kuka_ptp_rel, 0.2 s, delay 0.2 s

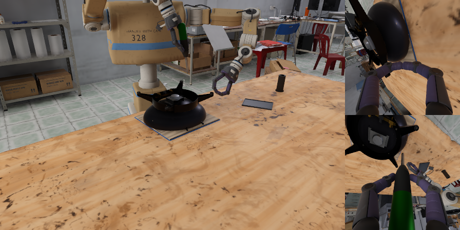R joints 129 -5 -95 89 -59 20 63, 373 96 313, 22 38 -90, -70 70 13, 26, tips 0 -22 146, 0 21 146. L joints 95 61 -118 100 -26 23 49, 426 240 98, 18 -69 -70, 1 71 -70, 0, tips 0 7 130, 0 -6 131. Torso joints 456. Base. Camera 1480 -286 542, -86 25 -43, 28 96 0

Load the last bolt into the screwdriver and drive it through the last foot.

R: GRIP(11.6)
L: PTP_REL {A1 -2.74, A2 -0.04, A3 0.03, A4 1.37, A5 5.78, A6 0.64, A7 -11.86}
L: SET_thumb({thumb_x 0.0, thumb_y -0.1, thumb_z 0.9})
